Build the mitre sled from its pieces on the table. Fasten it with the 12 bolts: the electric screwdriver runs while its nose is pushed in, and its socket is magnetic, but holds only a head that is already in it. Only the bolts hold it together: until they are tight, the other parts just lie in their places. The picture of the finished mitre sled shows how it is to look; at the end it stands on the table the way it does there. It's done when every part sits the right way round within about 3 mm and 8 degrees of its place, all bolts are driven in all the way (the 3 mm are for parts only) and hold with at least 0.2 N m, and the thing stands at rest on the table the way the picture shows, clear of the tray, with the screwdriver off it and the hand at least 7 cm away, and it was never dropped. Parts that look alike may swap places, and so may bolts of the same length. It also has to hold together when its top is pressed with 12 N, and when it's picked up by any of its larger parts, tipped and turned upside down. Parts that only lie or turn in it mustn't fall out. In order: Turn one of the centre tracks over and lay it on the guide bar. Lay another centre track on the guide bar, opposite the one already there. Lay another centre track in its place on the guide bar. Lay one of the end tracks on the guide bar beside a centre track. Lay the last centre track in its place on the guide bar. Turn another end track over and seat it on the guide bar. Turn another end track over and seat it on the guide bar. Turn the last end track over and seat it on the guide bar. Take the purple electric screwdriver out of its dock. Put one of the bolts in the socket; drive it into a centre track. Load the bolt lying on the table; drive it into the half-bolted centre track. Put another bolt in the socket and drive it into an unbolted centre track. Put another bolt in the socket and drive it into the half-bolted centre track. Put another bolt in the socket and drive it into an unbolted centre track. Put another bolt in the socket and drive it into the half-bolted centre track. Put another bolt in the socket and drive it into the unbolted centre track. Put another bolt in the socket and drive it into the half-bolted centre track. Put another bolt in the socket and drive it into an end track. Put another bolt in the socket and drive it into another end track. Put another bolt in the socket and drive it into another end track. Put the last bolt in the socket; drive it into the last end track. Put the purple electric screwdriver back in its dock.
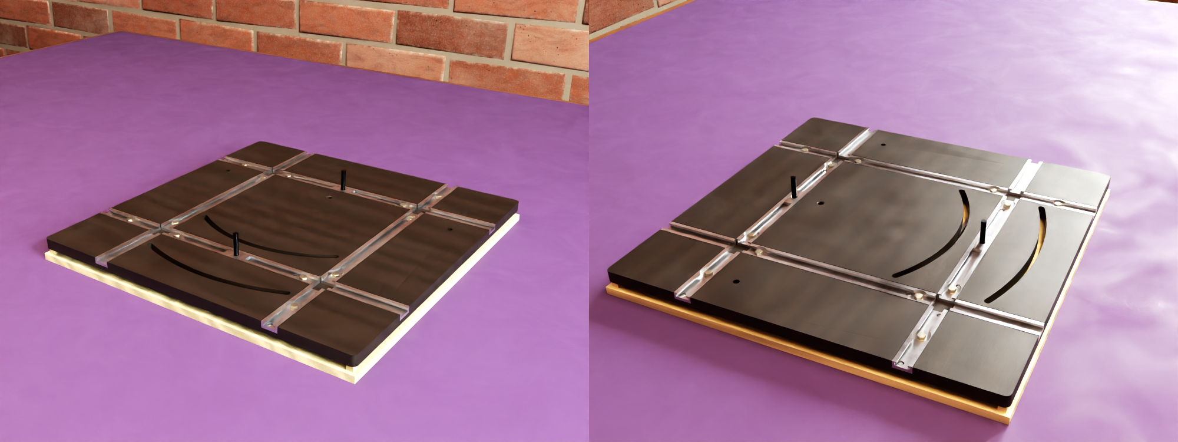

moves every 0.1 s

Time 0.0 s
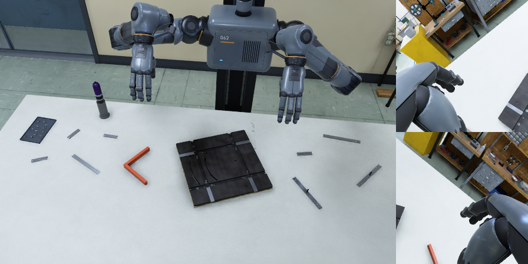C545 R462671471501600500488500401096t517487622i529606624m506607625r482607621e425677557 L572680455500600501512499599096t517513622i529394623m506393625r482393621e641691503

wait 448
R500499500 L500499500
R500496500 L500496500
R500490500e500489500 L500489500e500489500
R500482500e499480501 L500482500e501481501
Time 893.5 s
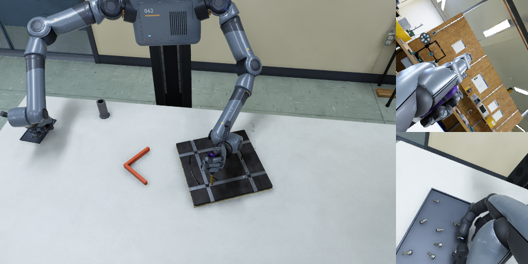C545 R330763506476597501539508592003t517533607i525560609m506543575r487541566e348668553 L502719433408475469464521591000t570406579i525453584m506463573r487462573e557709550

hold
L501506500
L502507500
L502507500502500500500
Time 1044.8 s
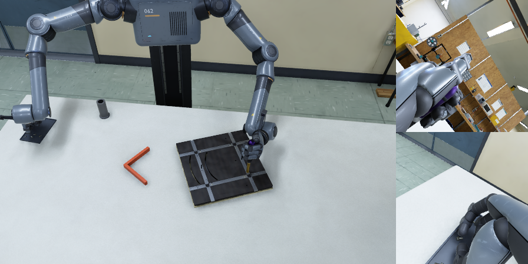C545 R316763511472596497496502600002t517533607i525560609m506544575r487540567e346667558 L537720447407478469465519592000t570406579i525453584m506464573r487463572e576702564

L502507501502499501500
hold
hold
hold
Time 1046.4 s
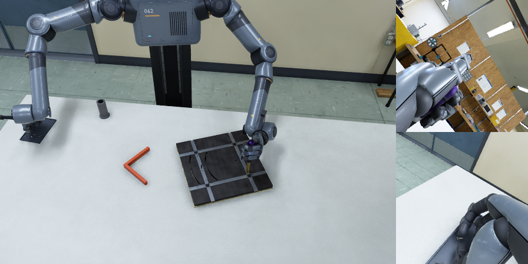C545 R316763511472596497496502600002t517533607i525560609m506544575r487540567e346667558 L537721448408478469465519592000t570406579i525453584m506464573r487463572e575704565

hold
hold
hold
hold
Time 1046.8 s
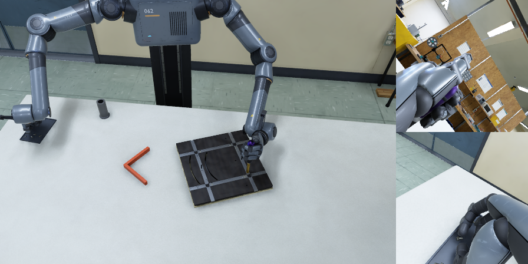C545 R316763511472596497496502600002t517533607i525560609m506544575r487540567e346667558 L537721447408478469465519592000t570406579i525453584m506464573r487463572e575704565

hold
Li500500498m500499498r500499498
L501506501m500499500r500499499
Lm500499500
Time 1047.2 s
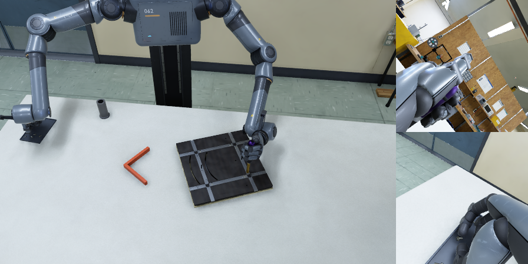C545 R316763511472596497496502600002t517533607i525560609m506544575r487540567e346667558 L537721447408478469464519591000t570407579i525452585m506463574r487462574e575704565

Lm500499497r500500497
Lm500499499r500499499
hold
hold
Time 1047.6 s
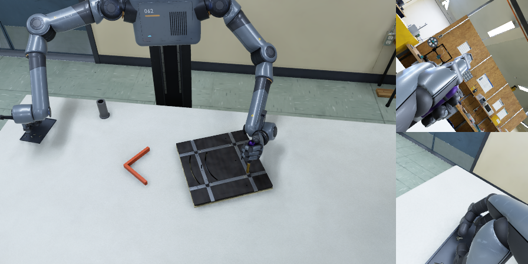C545 R316763511472596497496502600002t517533607i525560609m506544575r487540567e346667558 L537721447408478469465519592000t570407579i525452585m506463575r487461575e575704565

Li500502497m500500493r500501493
Li500500498m500499499r500499499
L501507500i500502496m500500494r500501494
hold
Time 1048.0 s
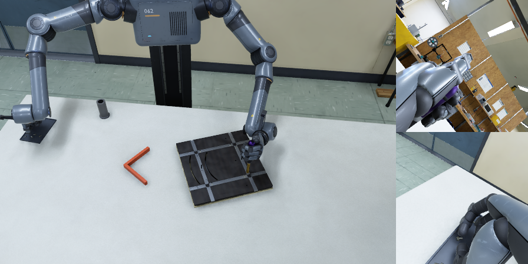C545 R316763511472596497496502600002t517533607i525560609m506544575r487540567e346667558 L537721447408478469465519592000t570407579i525452584m506463574r487462574e575704565

Li500502497r500501494
hold
L502507501
hold
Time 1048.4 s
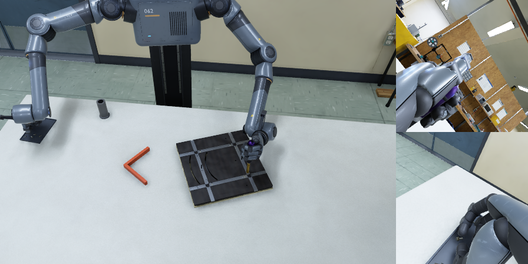C545 R316763511472596497496502600002t517533607i525560609m506544575r487540567e346667558 L537721447408478469465519592000t570407579i525453584m506464573r487463573e575704565

hold
hold
hold
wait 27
R501500500
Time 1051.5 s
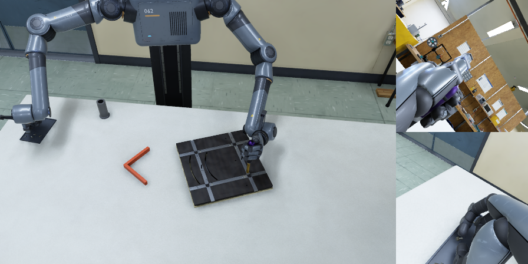C545 R316763511472596497496502600002t517533607i525560609m506544575r487540567e346667558 L537721447408478469465519592000t570407579i525453584m506464573r487463573e575704565

R501501501
R501501502
R501501504500499500500
R501502504
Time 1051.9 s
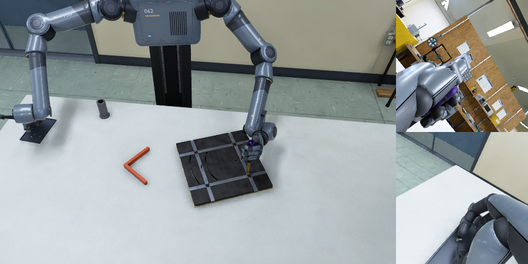C545 R316763513472596497495502600002t517533607i525560609m506544575r487540567e346666559 L537721447408478469465519592000t570407579i525453584m506464573r487463573e575704565

R501502504
R501502503
R500503502
R500504501
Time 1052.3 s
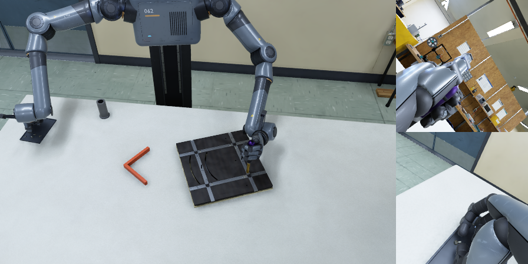C545 R316764514472596497495502600002t517533607i525560609m506544575r487540567e346666560 L537721447408478469465519592000t570407579i525453584m506464573r487463573e575704565

R501504500
R501504499
R501505499
R501505499
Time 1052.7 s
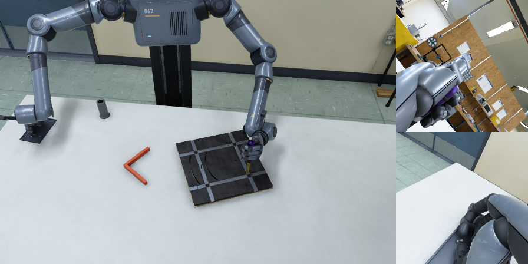C545 R316767514472596497495502600002t517533607i525560609m506544575r487540567e346668559 L537721447408478469465519592000t570407579i525453584m506464573r487463573e575704565

R501503500
R501499500
Rt500500501
R500500499t500500501
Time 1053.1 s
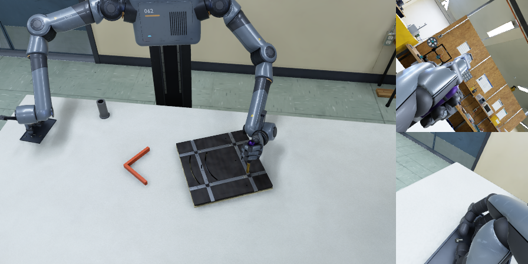C545 R316767514472596497495502600003t517533607i525560609m506544575r487540567e346668559 L537721447408478469465519592000t570407579i525453584m506464573r487463573e575704565

hold
hold
hold
Rt500504500i500496500
Ri500495500
